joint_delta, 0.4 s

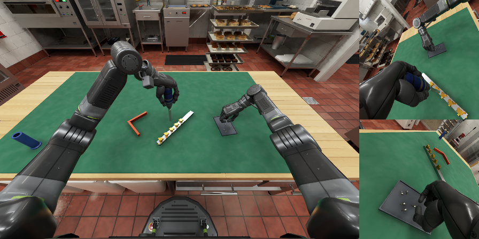R joints 65 27 -42 35 87 -94 -101, 567 -282 23, -1 3 -100, -15 99 3, 1, tips 17 35 107, 18 59 108, 6 43 74, -10 40 66, -21 39 60. L joints 67 23 -40 101 67 -92 -2, 495 47 253, 3 0 -100, -50 87 -2, 24, tips 20 -26 124, 24 -67 125, 7 -64 124, -10 -43 56, -22 -42 50. Torso joints 262. Base. Head 0 46. Camera 107 -1 588, 65 0 -76, 0 -100 0

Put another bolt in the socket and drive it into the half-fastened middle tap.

R491497501495498509491501t500499500i500500500m500500500r500500500l500500500 L501500500500501499500485t500466487i497517495m499515493r500501500l500500500 B500500500
